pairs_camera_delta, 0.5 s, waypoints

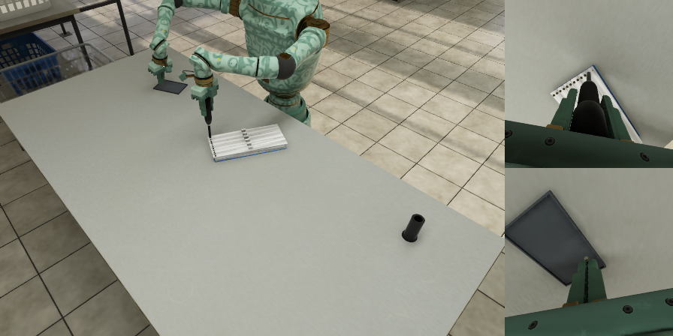R -457 -435 1762, -17 59 79, -65 53 -54, 2. L -177 -227 1378, 0 72 69, 52 -59 62, 34. Base. Camera 965, -1 -72 -70

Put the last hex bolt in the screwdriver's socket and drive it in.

R: position x=+77 y=+57 z=-77 rotation rx=-17.3 ry=+13.9 rz=-16.1 grip=-2 | L: position x=+0 y=+4 z=+4 rotation rx=+0.1 ry=+0.0 rz=+0.0 grip=-10 | base forward=+0 left=+0 turn_left=+0.0
